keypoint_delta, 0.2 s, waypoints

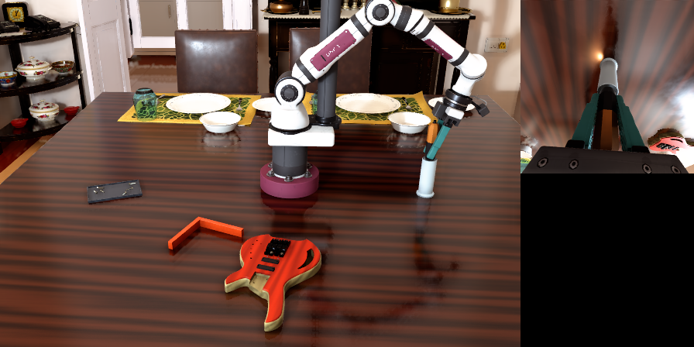R 456 578 1367, -33 94 1, -4 0 -100, 28. Camera 1467, 0 42 91, 100 1 0

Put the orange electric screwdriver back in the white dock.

R500501500503500518501500482
